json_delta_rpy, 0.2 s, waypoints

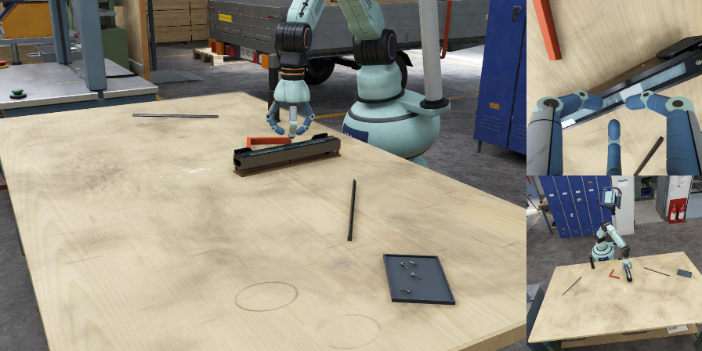R 449 295 77, 4 1 -100, -59 81 -1, 36, tips 0 -26 133, 22 13 134, -23 13 134. Base. Camera 1154 1549 489, -42 -84 -34, -89 45 -1

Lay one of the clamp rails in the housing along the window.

{"arm": {"position": {"x": 0.5, "y": -19.3, "z": 3.0}, "rotation": {"roll": 0.0, "pitch": 0.0, "yaw": -8.5}, "grip": 0.54, "thumb": {"thumb_x": 0.0, "thumb_y": -21.0, "thumb_z": 13.0}, "index": {"index_x": 18.8, "index_y": 11.1, "index_z": 12.6}, "middle": {"middle_x": -17.9, "middle_y": 10.5, "middle_z": 12.6}}, "base": {"forward": 0.0, "left": 0.1, "turn_left": 0.0}}
